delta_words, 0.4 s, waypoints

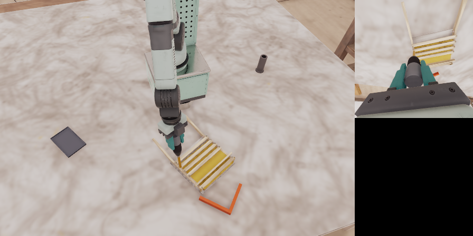R -5 816 533, 11 99 -12, 74 0 67, 36. Camera 1010, 0 78 62, 100 0 0

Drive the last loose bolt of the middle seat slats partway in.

R left 16 down 4 away 18 tipnear 6 tipright 6 close 36
